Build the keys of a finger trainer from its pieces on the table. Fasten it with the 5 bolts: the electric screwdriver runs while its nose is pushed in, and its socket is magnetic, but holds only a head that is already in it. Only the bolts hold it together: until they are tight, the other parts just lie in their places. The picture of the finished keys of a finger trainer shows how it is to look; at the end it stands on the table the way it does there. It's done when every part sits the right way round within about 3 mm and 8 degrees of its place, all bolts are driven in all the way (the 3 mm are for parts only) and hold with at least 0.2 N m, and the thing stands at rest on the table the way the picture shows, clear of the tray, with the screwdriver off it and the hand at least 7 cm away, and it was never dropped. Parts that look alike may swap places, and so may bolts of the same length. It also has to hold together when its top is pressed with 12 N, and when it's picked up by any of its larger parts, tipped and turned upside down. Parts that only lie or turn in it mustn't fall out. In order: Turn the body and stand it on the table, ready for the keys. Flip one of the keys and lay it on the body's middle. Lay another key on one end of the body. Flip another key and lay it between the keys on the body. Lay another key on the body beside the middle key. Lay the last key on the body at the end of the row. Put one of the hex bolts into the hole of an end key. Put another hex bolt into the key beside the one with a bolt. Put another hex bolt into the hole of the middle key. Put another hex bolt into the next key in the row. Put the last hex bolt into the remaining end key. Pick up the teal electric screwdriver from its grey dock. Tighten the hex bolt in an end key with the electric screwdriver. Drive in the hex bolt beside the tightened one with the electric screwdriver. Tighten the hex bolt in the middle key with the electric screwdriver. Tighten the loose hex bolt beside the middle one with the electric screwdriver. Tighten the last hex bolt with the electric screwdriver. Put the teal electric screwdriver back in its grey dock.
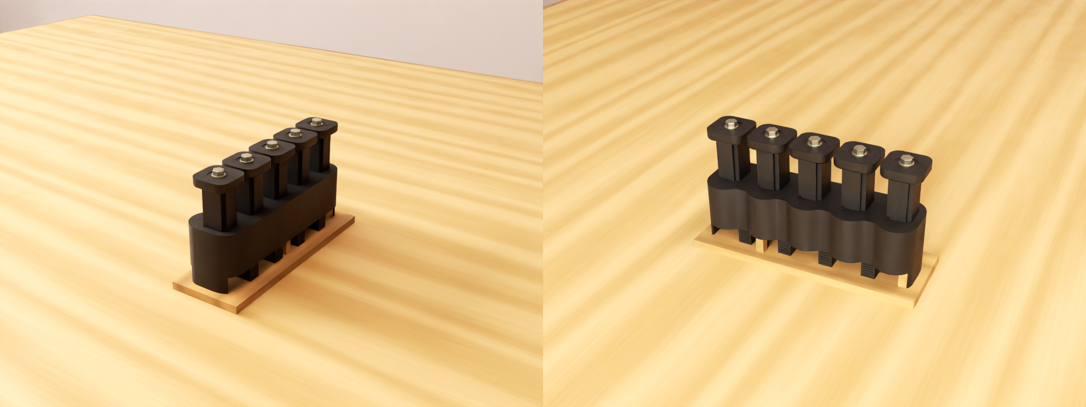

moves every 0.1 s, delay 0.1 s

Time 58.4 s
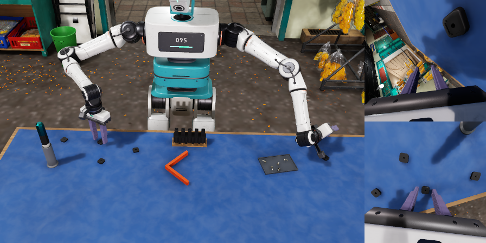C540 R406768536500600500411500546044e366697600 L676760553571535562448584512040e613690567

hold
hold
hold
hold
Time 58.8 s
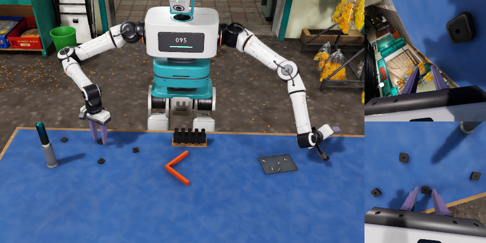C540 R406768536500600500411500546044e366697600 L677761553572534561450586511040e613690567

hold
hold
L500500500
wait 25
R500501500500500500492
R500503500
R500504501500501500500
R500503501
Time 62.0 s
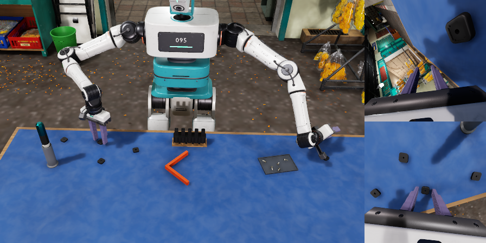C540 R406769536500600500411500546042e366697600 L677761553572534560450586511040e613690567

R500503501
R500504500
R500504500
R500504500
